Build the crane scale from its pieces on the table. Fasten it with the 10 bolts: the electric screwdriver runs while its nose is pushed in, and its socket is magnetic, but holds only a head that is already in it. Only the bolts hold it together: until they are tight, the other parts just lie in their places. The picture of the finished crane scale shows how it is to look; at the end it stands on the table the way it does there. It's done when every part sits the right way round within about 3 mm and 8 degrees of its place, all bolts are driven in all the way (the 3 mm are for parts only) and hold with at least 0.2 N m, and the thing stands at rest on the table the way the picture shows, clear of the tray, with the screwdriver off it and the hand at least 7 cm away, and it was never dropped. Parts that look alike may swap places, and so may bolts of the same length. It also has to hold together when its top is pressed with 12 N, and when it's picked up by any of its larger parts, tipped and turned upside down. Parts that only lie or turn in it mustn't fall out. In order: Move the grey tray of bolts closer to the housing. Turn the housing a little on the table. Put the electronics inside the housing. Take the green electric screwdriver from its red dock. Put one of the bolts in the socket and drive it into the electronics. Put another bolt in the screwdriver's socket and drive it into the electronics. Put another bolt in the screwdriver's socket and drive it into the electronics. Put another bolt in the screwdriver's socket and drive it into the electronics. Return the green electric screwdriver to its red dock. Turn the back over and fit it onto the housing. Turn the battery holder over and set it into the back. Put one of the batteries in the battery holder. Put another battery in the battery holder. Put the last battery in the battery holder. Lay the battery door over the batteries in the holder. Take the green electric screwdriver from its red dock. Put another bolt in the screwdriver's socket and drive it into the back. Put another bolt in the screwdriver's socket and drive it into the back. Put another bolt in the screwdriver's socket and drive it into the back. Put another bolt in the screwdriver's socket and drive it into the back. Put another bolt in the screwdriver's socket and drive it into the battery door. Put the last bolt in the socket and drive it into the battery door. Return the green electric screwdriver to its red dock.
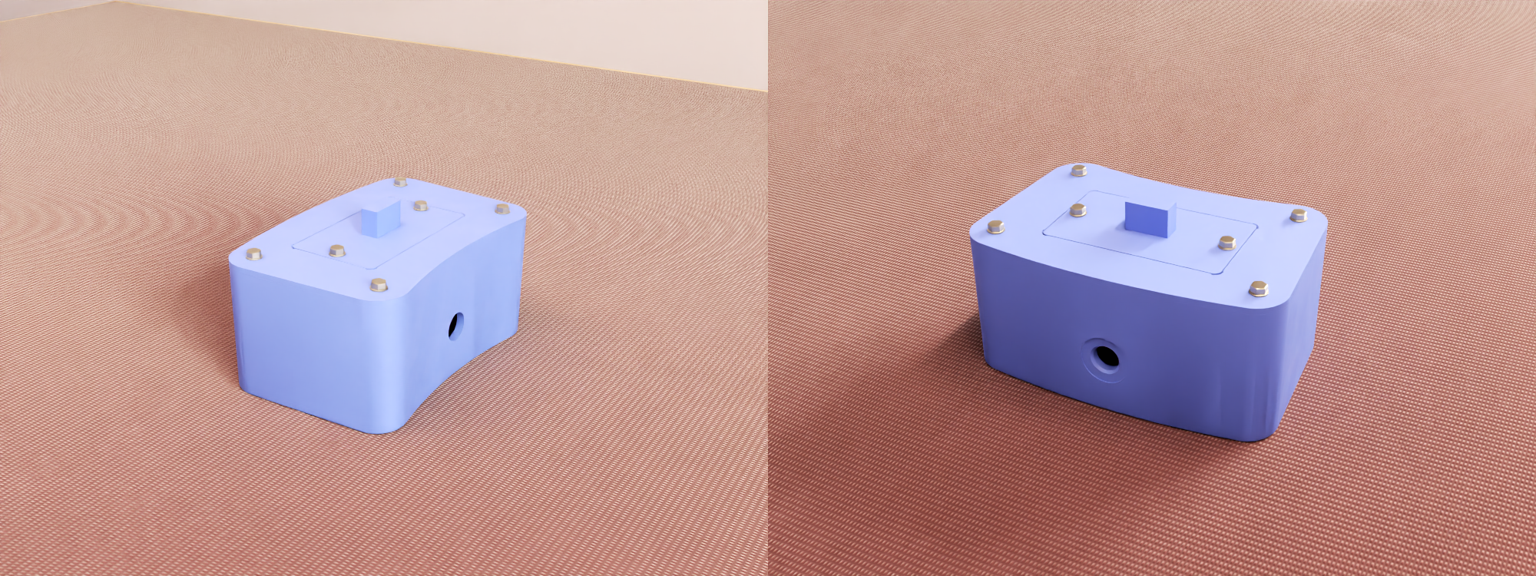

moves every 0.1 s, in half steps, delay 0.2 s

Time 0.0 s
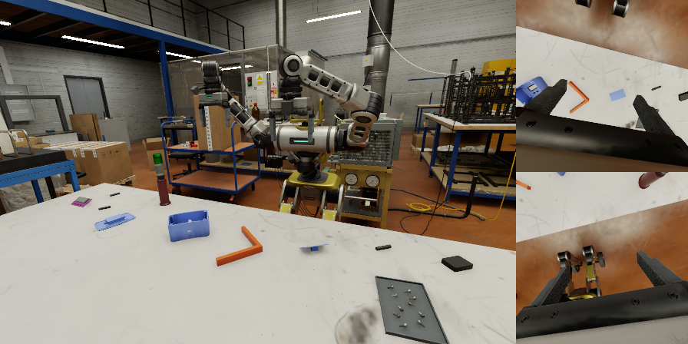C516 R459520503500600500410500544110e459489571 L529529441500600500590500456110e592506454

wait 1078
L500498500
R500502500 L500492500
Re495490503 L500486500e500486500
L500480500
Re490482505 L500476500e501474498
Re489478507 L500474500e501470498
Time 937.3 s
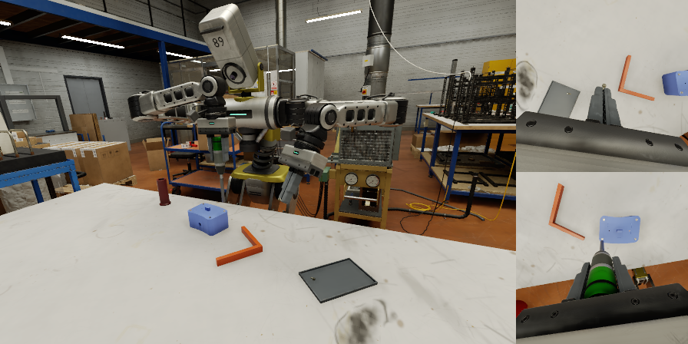C516 R472540435500600499409500542034e406498463 L512553386449584480460497591002e602508435

L416502568492552538500
L423516566494550537500e484508481
Re501504498 L430528561497550537500
R501498493 L441546554504550535500e464530462
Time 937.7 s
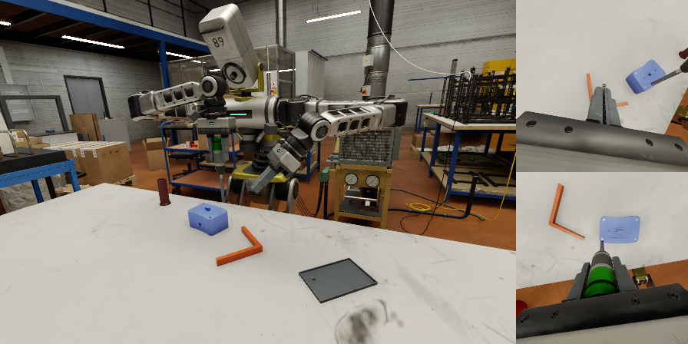C516 R472540435500600499409500542034e406497463 L495553400424566501498497600002e600510433

R505496485 L450560549508552533500
R511490472 L458570543510552535500
R515492463 L463580540513552534500
R515488458 L471578534513546534500
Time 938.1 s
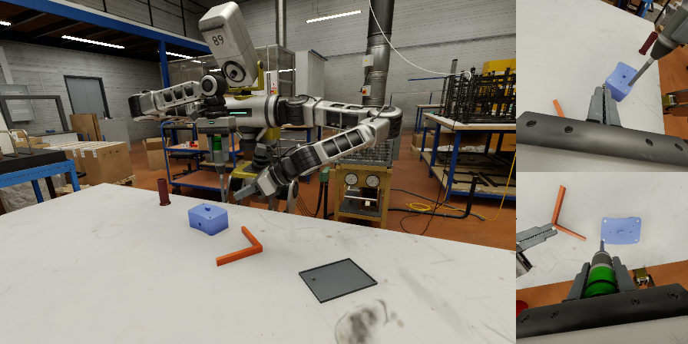C516 R473539432500600499409500542034e408497462 L484565411417544534536495593002e591520424

R514486456 L477572530511540530500
R514486456500500500500 L483552523507530519500
R514488459 L490528512504516511500e462526486
R512490468 L496512505500506503500
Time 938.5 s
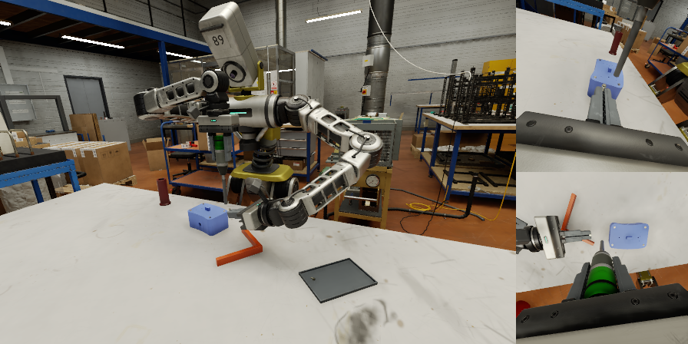C516 R476537423500600499409500542034e415496459 L478579417424522561562498578002e575537419

R508490478 L500504500500502500500
R505492488
L500500500
hold
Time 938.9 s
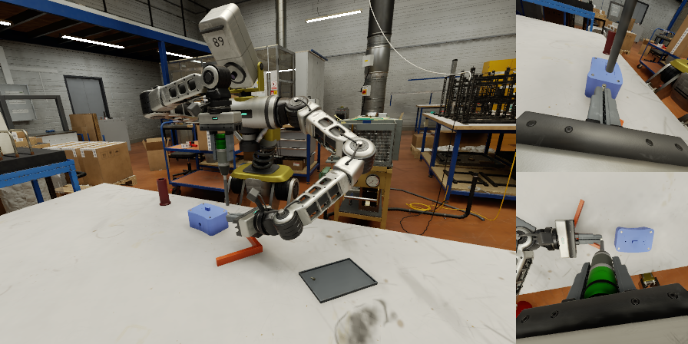C516 R478536418500600499409500542034e419495458 L478581418425521563565499576002e573537418

hold
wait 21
R501500498500498500500
R501500498500490500500
R500502500500480500500
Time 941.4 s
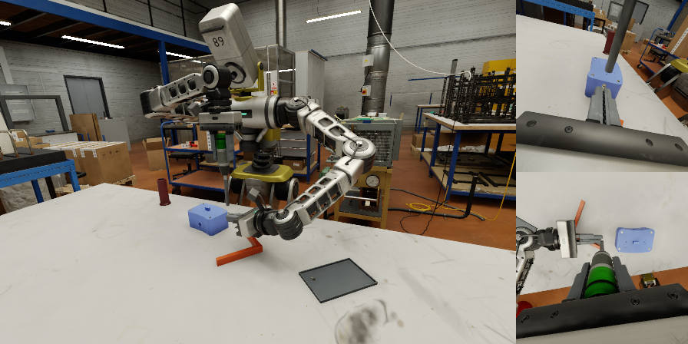C516 R478536418500600499409500542034e419495458 L478581418425521563565499576002e573537418

R500504500500466500500
R500508500500456500500
R500510500500452500500
R499512502500454500500
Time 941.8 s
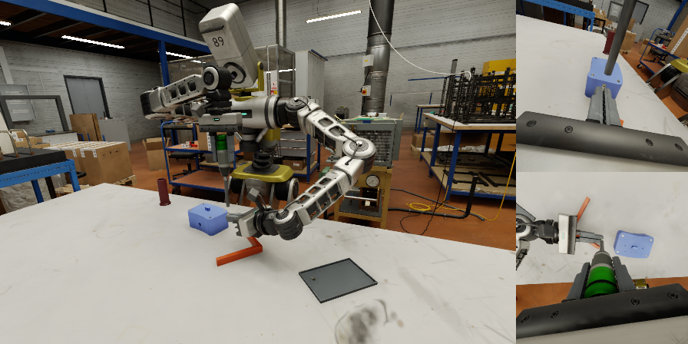C516 R478537417500600499402500520034e419496458 L478581418425521563565499576002e573537418

R499512502500464500500
R500510500500476500500
R500508500
R502506501500496500500
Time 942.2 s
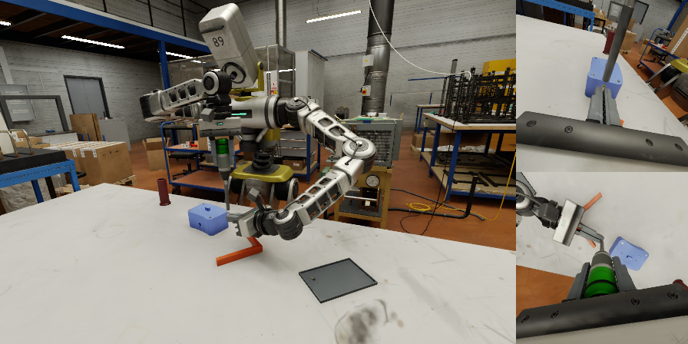C516 R478540418500600499400500493034e419498457 L478581418425521563565499576002e573537418

hold
R500498500
hold
hold
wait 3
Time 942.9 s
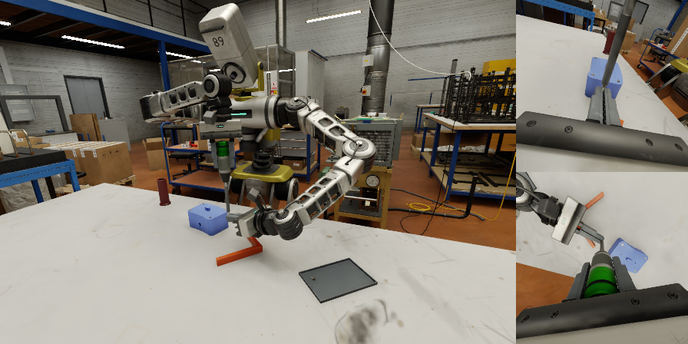C516 R478541418500600499400500491034e419499457 L478581418425521563565499576002e573537418

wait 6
R500502500
R502506501
R502506501500506500500
R500502500500514500500
R500502500500520500500
R500502500500522500500
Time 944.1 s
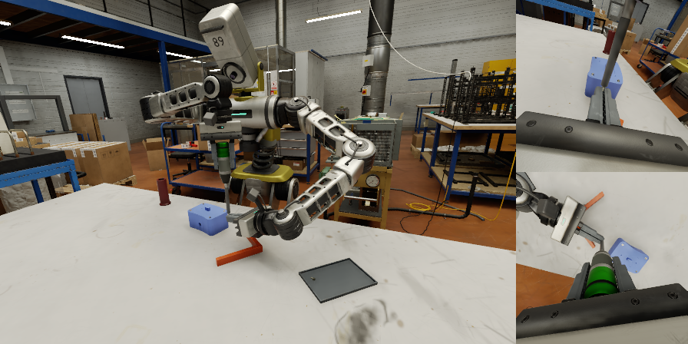C516 R478542418500600499400500494034e419499457 L478581418426521563565499576002e573537418

R500502500500510500500 L500496500500500503500
R500504500500492500500
hold
R500504500500494500500
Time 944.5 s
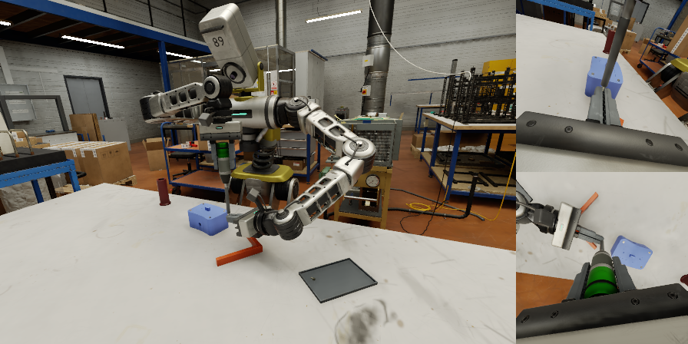C516 R478542418500600499400500504034e419499457 L478581418425521563565499576002e573538418

hold
hold
hold
hold
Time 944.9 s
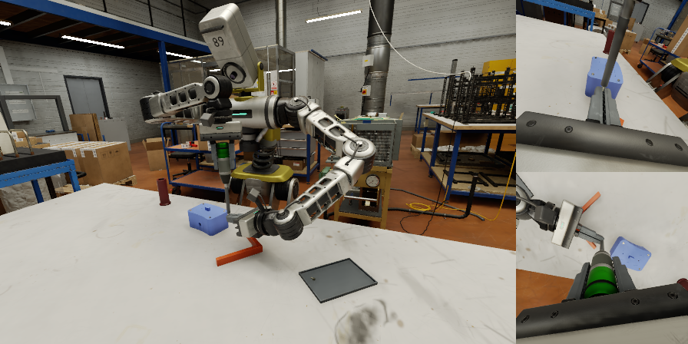C516 R478542417500600499400500500034e419499457 L478581418425521563565500576002e573537418

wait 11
R500502503500496500500
R500498503500494500500
R499496502500490500500
R499494502500490500500
R500494500500492500500
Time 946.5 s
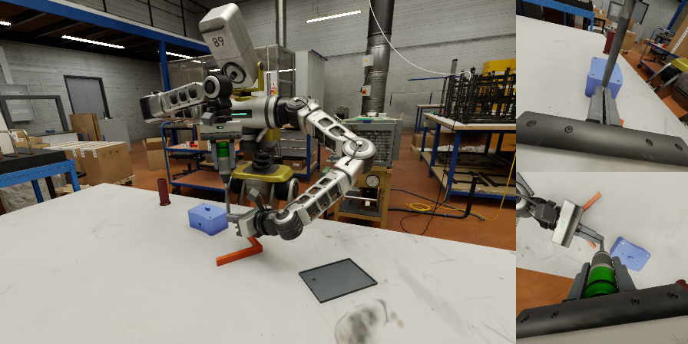C516 R478541418500600499400500496034e419499457 L478581418425521563565500576002e573537418

R502494501500494500500
R500494500500496500500
hold
hold
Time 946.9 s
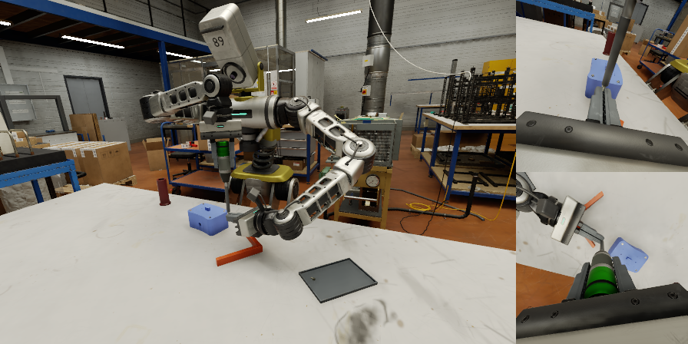C516 R478541418500600499400500491034e419499457 L478580418425520563565500576002e573538418

hold
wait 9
R502504501
R502506501500502500500
R500504500500508500500
